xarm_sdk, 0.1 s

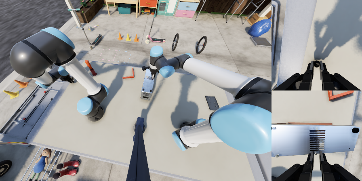R 424 -52 210, 13 -9 -99, 99 -3 13, 14. L 332 800 39, 0 -1 -100, 26 -97 1, 15. Camera -95 12 846, 48 9 -87, 18 -98 0
right.set_servo_cartesian([423.9, -51.8, 210.1, 172.4, 4.8, 87.8])
right.set_gripper_position(143)
left.set_servo_cartesian([332.4, 800.1, 39.4, 179.7, -0.1, 15.1])
left.set_gripper_position(146)

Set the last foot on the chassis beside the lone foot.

right.set_servo_cartesian([431.4, -59.6, 240.1, 171.9, 4.7, 86.8])
right.set_gripper_position(219)
left.set_servo_cartesian([334.0, 786.2, 65.4, 179.7, -0.1, 14.6])
left.set_gripper_position(4)
